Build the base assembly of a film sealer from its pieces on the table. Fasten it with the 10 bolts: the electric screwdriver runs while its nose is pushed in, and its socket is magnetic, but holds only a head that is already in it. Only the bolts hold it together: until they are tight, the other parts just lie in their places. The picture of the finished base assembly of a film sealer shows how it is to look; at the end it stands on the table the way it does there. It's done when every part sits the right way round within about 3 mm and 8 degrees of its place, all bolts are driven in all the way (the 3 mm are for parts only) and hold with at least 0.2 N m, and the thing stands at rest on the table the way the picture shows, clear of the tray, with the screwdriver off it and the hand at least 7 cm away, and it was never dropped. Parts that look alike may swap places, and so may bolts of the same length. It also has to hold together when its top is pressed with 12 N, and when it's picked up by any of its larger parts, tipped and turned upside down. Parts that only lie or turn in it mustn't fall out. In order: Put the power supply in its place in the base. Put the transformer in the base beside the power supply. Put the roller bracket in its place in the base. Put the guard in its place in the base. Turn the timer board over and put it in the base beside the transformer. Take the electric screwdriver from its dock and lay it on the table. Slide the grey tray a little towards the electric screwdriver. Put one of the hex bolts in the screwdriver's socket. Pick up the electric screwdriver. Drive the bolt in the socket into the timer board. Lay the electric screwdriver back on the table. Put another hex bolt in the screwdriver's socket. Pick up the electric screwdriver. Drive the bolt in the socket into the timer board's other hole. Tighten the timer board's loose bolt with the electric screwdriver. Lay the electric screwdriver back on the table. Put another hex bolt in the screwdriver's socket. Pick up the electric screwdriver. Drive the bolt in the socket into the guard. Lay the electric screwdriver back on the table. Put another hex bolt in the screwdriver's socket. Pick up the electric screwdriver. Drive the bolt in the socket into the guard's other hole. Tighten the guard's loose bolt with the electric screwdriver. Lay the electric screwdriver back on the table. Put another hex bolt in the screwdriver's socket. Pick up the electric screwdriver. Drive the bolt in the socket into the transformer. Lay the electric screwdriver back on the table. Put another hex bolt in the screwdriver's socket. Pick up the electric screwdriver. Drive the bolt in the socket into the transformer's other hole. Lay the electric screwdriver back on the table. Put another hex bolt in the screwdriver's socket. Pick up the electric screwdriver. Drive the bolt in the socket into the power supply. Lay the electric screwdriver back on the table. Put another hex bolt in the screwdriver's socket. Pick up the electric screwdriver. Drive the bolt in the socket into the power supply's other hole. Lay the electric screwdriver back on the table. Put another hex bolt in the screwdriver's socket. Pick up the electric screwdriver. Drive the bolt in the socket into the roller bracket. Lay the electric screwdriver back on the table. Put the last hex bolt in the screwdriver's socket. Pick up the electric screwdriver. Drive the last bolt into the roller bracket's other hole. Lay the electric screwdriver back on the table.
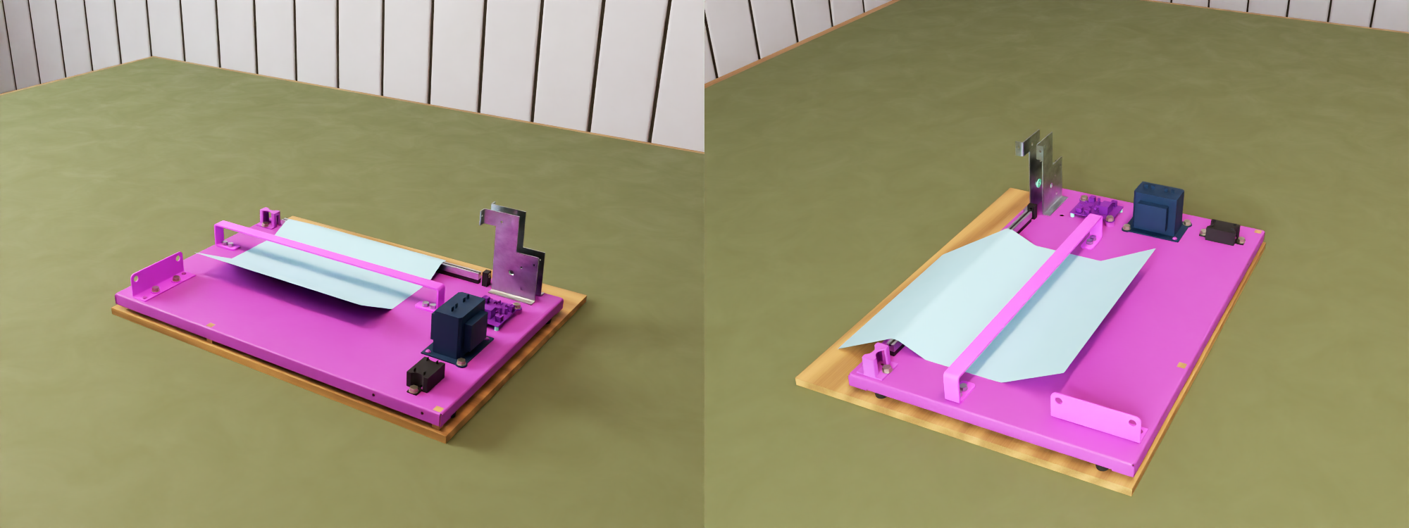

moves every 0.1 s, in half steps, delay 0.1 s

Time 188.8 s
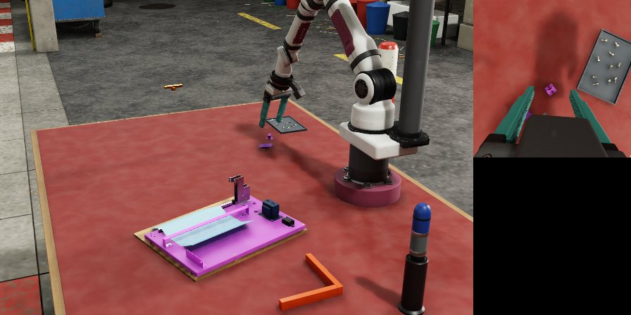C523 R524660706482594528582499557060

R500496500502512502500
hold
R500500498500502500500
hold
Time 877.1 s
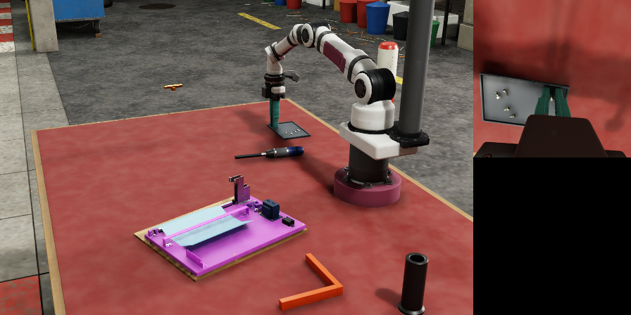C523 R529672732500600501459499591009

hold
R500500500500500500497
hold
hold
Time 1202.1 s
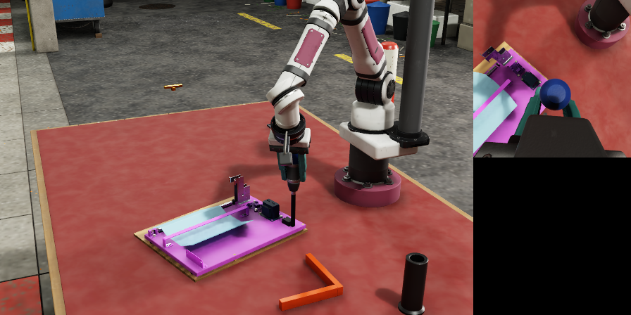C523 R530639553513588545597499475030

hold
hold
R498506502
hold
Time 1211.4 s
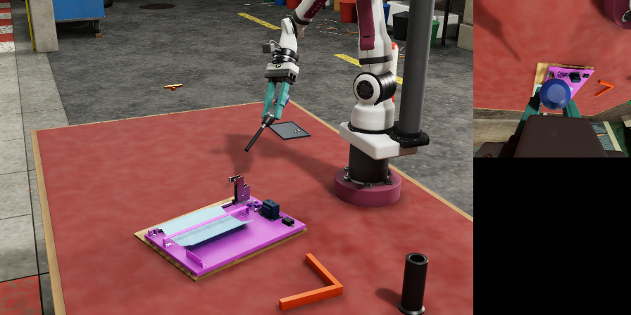C523 R520628622466577446571483432029

R504558591489540534500
R506562591492540531500
R508562588494538527500
R511564586499536524500
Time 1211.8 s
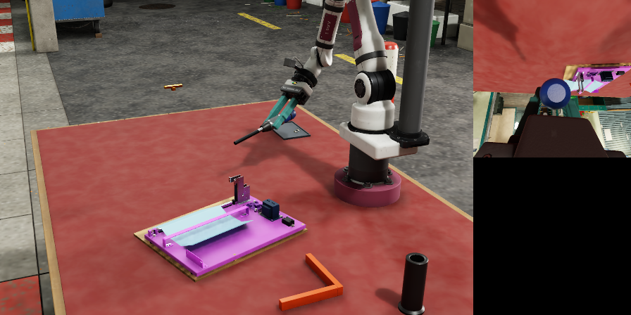C523 R521642643432558455550493414030

R513568584502536521500
R514572580503534517500
R512572572503528513500
R510568561502524509500
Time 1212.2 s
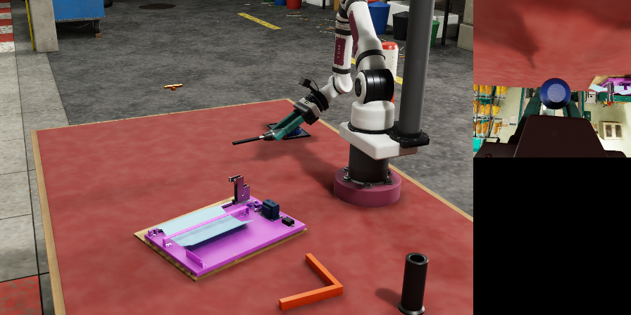C523 R524657659417549472532499405030

R509562547501518506500
R508554532501514504500
R504542519
R502530511
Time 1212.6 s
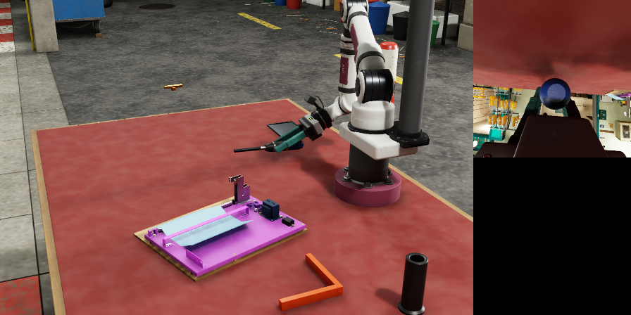C523 R525667665414546479524500403030

R501522504
R500516500
R498508500
hold
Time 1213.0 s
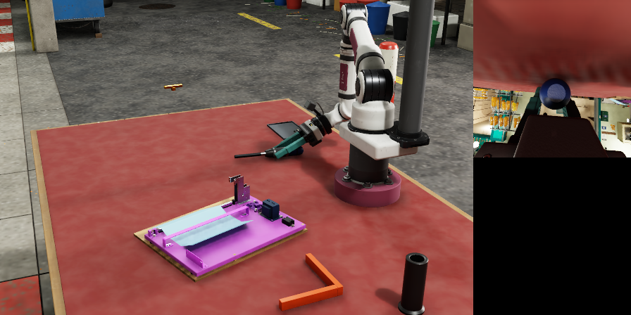C523 R525670666414547479524500403030

hold
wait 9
R500500500500500500515
R500500500500500500504
hold
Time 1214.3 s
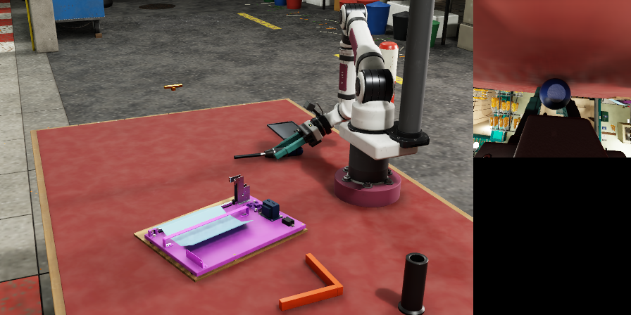C523 R525670666414547479524500403038

hold
hold
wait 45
R500500500500500500509
hold
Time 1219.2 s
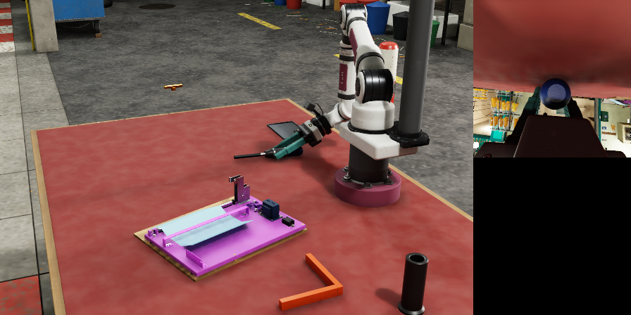C523 R525670666414547479524500403034

R500498502
R500490502
R502482500
R502474500
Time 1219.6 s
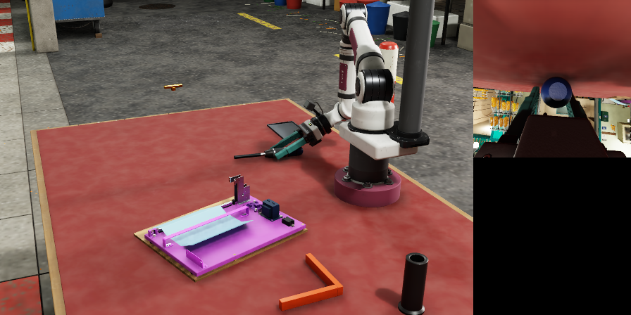C523 R525669666414547479524500403043

R502466502500500500496
R503460507498502498500
R505458513497506493500
R507462524495512487503
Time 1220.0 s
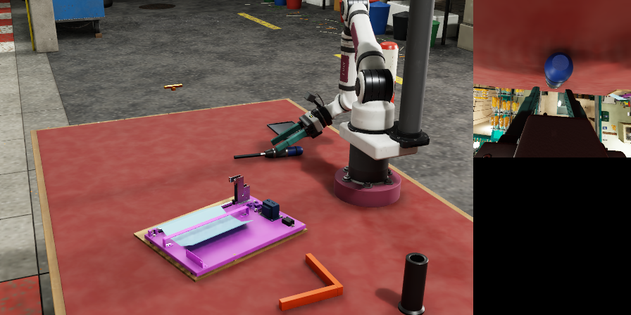C523 R525661667415549480522499403039

R511470537494516480500
R513482548492520472500
R515492558488524467497
R516498562487526465500
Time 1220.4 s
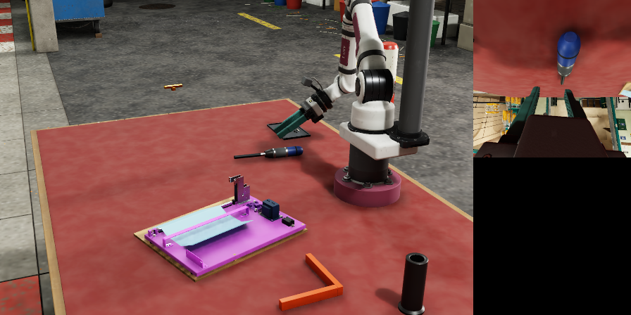C523 R528656676422562488509491401042

R517502565487528463491
R522506564489528463500
R524508562489526465494
R522510560491524465500
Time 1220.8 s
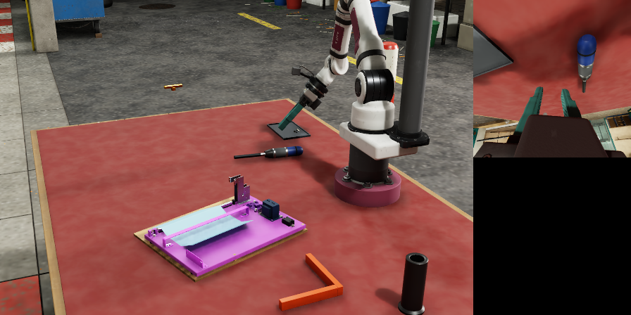C523 R532657689439579494486482403025

R520510559491524465494
R520512561490526467500
R520516561490526467494
R522520560491524465500
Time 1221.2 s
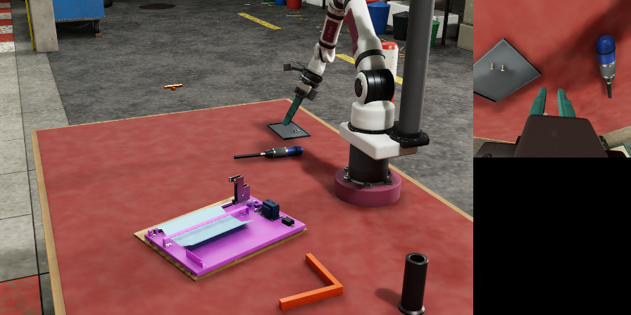C523 R536659702459591497464480409013

R528522561489526463500
R531526559489526463500
R528530551492524468500
R523528539495518474500
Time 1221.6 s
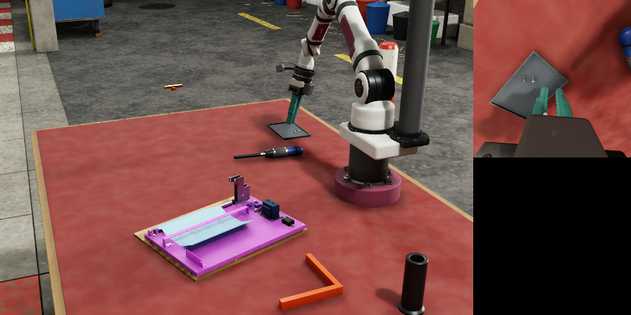C523 R542663715482598494444485418013

R519526528496512481503
R511520517497508487500
R505514505499504494497
R502508500
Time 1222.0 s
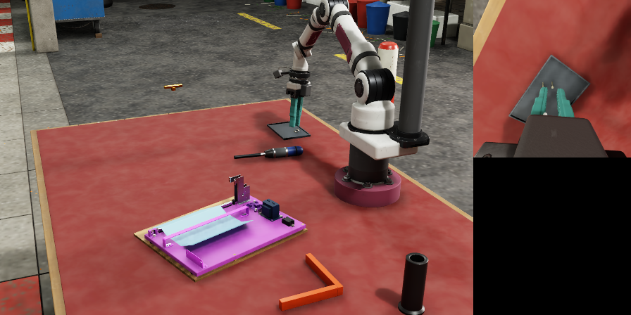C523 R545668720493599492436489424016

R500504500
hold
hold
hold
hold
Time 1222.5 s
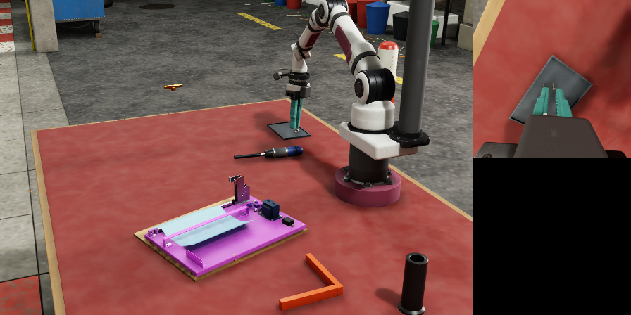C523 R545669720493599492436490424012

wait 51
R500498498500498500500
R502496498502494498500
R505496497505488497500
R507496493505482497500
R508496491507478495500
